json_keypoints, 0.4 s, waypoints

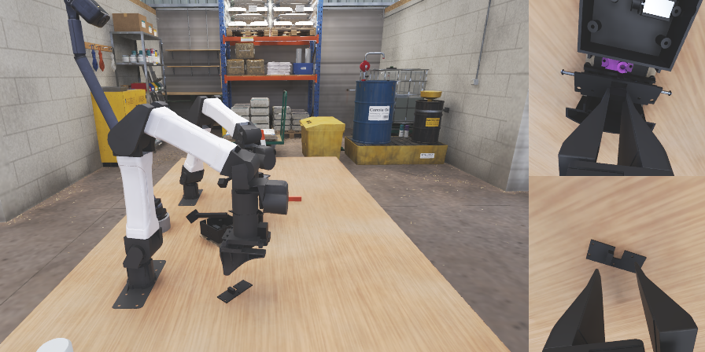R 285 -336 67, 0 1 -100, 17 99 1, 40. L 294 -2 68, 1 -5 -100, -71 71 -4, 17. Camera 368 -1014 498, 0 96 -30, 100 -1 -1
{"right": {"points": [284.2, -337.2, 187.3, 279.6, -365.8, 67.0, 289.7, -306.7, 67.6]}, "left": {"points": [292.2, 4.2, 187.6, 280.5, 11.3, 67.0, 306.5, -14.8, 68.5]}}

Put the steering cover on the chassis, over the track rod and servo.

{"right": {"points": [284.4, -337.1, 187.3, 279.7, -365.8, 67.1, 289.8, -306.6, 67.6]}, "left": {"points": [293.4, 3.0, 180.4, 281.0, 10.8, 60.1, 304.9, -13.2, 60.9]}}
